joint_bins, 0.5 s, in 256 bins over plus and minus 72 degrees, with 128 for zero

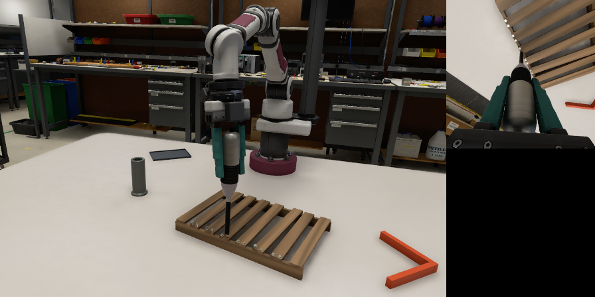R joints 5 45 63 -13 77 -74, 540 -18 187, 14 13 -98, -69 73 0, 36. Camera 1126 136 428, -91 -27 -31, -29 96 3

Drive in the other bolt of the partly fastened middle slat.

128 128 129 129 127 128 82
